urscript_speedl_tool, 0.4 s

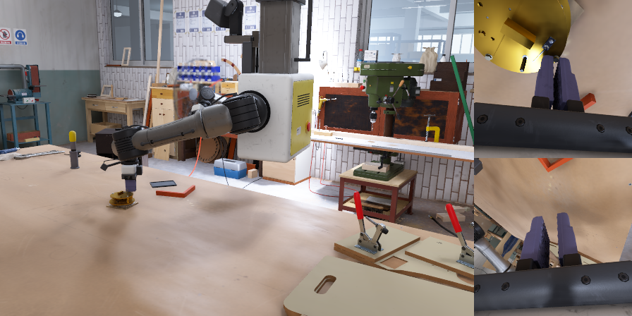R -178 292 1917, -17 80 -57, 62 54 57, 14. L -425 496 1618, 0 100 0, -8 0 100, 5. Base. Camera 557, 0 22 98, 100 -1 0

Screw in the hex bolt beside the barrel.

speedl(in_tool([0.000, 0.000, 0.000, 0.00, 0.00, 0.00]), a=5) # right
rq_move(218) # right
speedl(in_tool([0.007, -0.023, 0.000, 0.00, 0.01, 1.69]), a=5) # left
rq_move(239) # left
set_base([0.000, 0.000, 0.000])
